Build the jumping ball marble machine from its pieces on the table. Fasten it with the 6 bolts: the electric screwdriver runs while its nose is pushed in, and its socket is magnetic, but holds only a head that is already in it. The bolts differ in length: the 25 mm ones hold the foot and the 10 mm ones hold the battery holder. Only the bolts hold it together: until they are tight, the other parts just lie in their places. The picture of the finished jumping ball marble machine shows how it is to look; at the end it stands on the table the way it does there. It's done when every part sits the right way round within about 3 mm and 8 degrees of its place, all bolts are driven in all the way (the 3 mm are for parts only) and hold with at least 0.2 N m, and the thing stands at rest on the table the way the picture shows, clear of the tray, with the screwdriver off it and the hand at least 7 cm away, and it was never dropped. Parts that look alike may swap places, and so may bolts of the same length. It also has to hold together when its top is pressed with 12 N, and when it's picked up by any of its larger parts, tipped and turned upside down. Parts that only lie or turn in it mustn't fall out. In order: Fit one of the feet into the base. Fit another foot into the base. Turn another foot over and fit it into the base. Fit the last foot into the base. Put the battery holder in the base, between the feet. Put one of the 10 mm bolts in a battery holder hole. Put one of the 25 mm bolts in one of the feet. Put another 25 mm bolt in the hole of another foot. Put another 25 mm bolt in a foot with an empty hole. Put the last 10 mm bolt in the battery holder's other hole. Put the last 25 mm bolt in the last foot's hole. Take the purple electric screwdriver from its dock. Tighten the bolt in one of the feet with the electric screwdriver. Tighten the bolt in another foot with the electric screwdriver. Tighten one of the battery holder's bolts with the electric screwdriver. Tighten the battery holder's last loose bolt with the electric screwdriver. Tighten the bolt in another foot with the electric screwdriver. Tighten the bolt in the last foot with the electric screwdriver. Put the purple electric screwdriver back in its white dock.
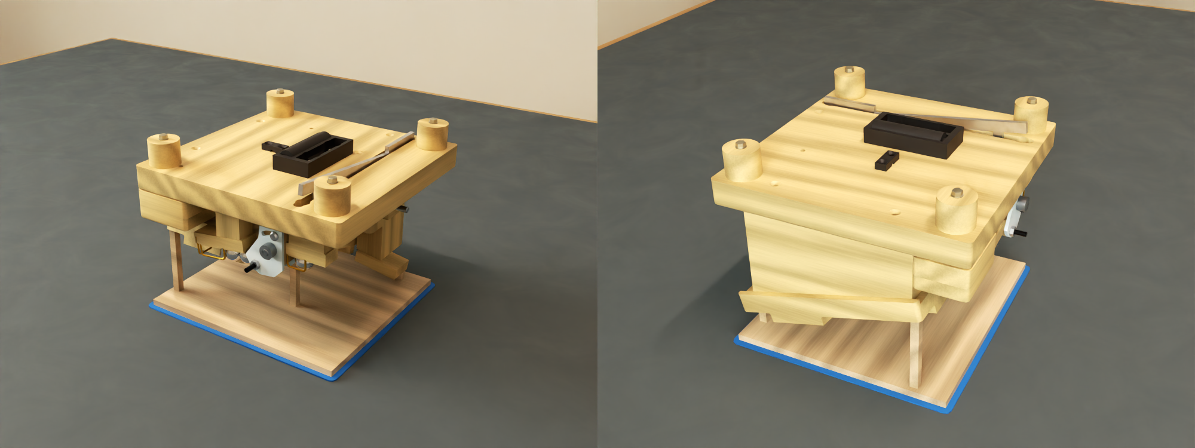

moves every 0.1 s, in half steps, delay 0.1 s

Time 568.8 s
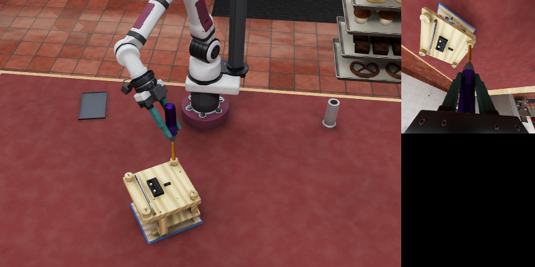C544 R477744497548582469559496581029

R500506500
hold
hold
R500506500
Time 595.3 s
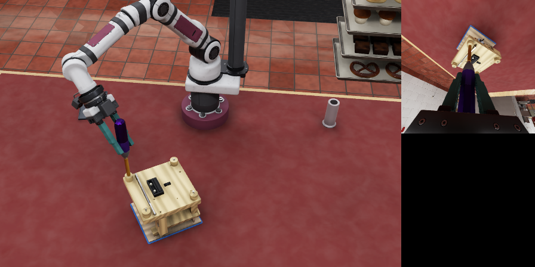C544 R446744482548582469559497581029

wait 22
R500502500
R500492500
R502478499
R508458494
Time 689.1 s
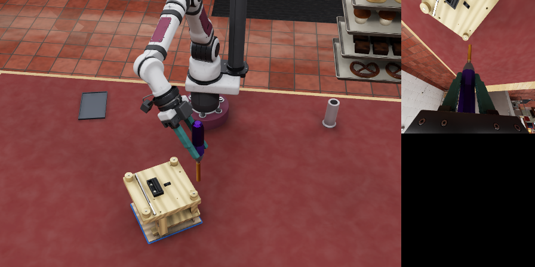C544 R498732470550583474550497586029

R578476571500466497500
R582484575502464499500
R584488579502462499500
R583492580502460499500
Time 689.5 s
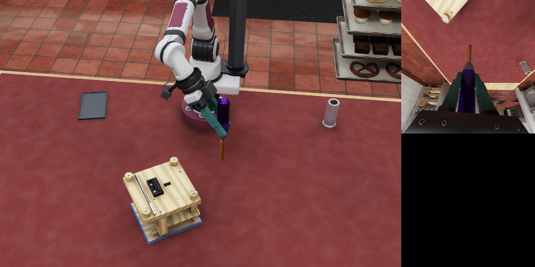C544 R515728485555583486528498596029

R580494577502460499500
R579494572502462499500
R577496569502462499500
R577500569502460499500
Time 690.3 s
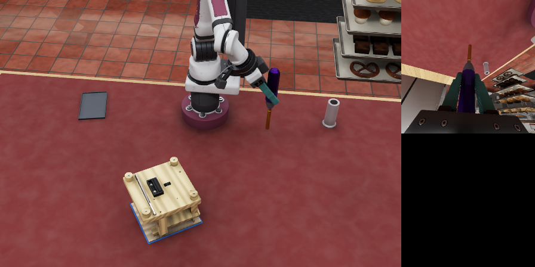C544 R550728516552583519470497595029

R569504573502462499500
R571506571502460499500
R572506570503462497500
R574506572502462496500
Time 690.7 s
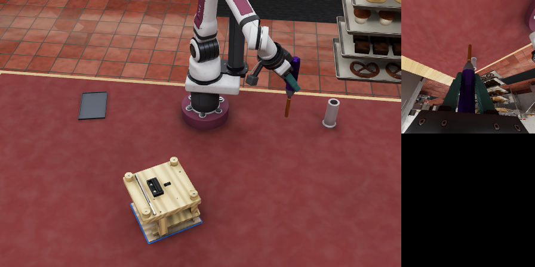C544 R566730531544583534444496583029

R574506572500462497500
R572508570500462497500
R572512570503462497500
R572514570503464497500
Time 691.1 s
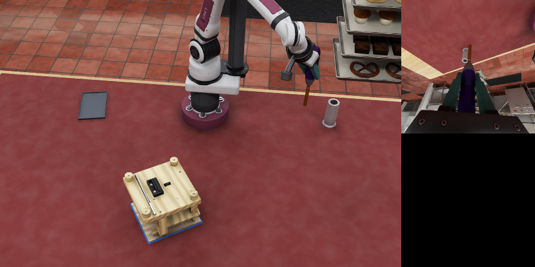C544 R582732546533583545423496563029

R574516572500464497500
R574522572500464497500
R572530570502466499500
R570540567502468496500
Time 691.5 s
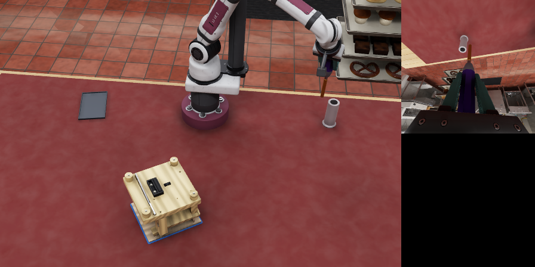C544 R599737562518583553408496539029

R559554557502472496500
R540576537500478497500
R522592521500486497500
R509598508502494499500
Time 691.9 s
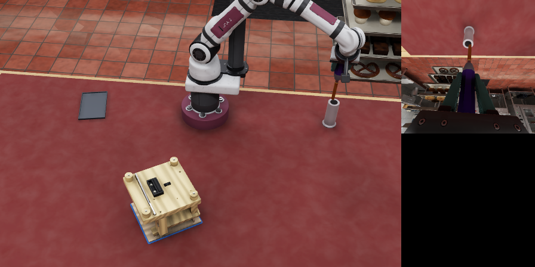C544 R610751572508583556402496520029

R502592499
R500574497
R502556499
R500540500
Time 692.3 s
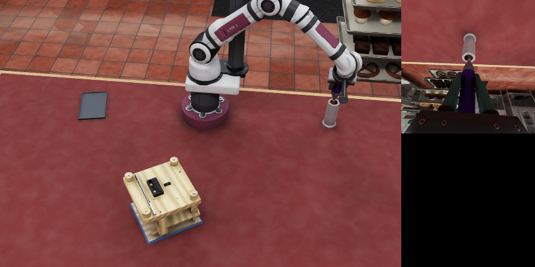C544 R611769573508582557402496519029

R500526500
R500512500
hold
hold
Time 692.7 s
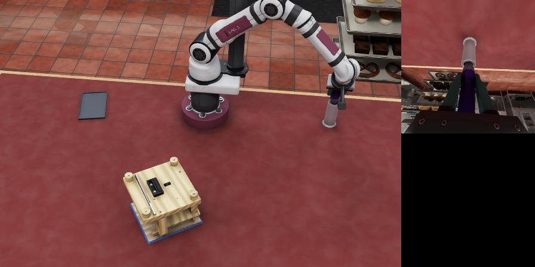C544 R611774573508582556402497519029

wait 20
R502502499
R502508499
R502510499499498498500
R502506499
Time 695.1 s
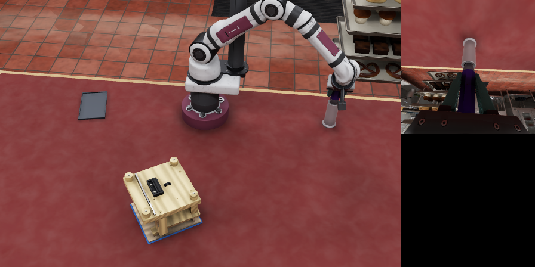C544 R612775573508582556402496519029

R502504499
hold
hold
hold
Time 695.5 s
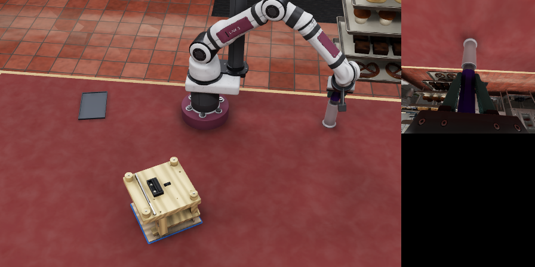C544 R612777573508582556402497518029

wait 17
R500500497498500501523
hold
hold
R499500498
hold
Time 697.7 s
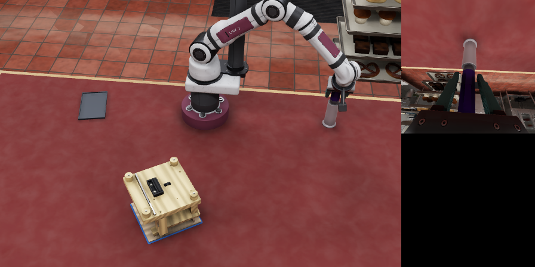C544 R612776573507583556402497518050

hold
hold
R500494497
R499486493
R496474483
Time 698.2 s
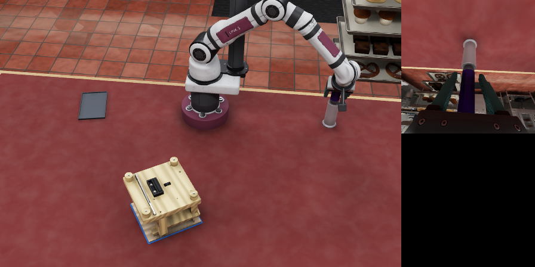C544 R612776573507583556402497518052

R494464474
R495460471
R497462471
R498470478
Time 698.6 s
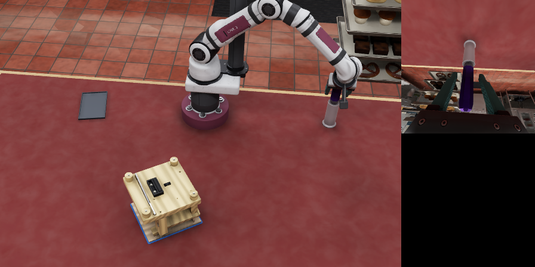C544 R611769567508583556402497518052

R497482487
R498492494
hold
hold
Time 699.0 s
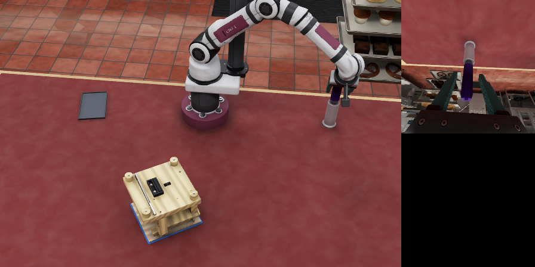C544 R610764564507583556402497518052

R500500500
hold
hold
hold
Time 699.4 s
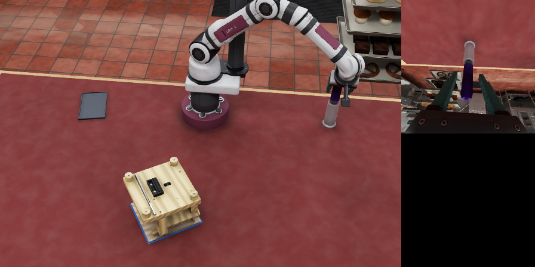C544 R610764564507583556402497518052

hold
hold
hold
hold
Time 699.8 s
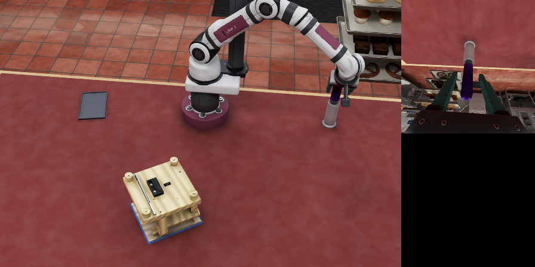C544 R610764564507583556402497518052

done
